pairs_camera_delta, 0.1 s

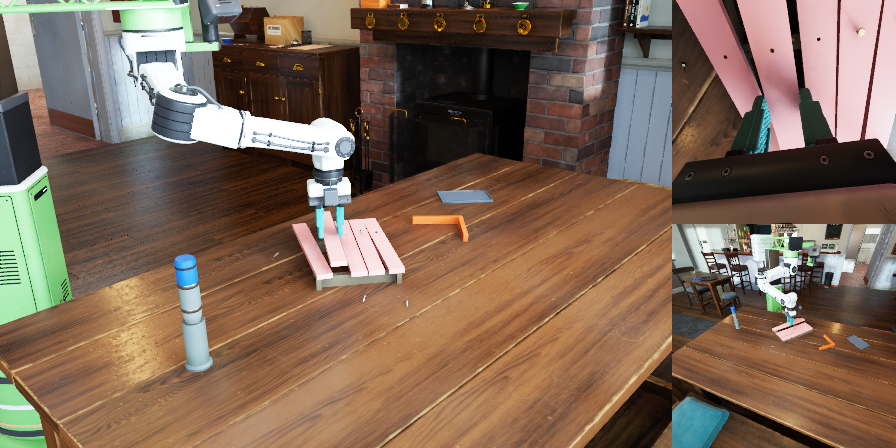R -14 16 1485, 3 93 37, 99 -7 11, 34. Base. Camera 625, -3 -93 -36

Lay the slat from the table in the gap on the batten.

position x=+4 y=+2 z=+5 rotation rx=-0.2 ry=+0.2 rz=-0.1 grip=-33 | base forward=+0 left=+0 turn_left=+0.0
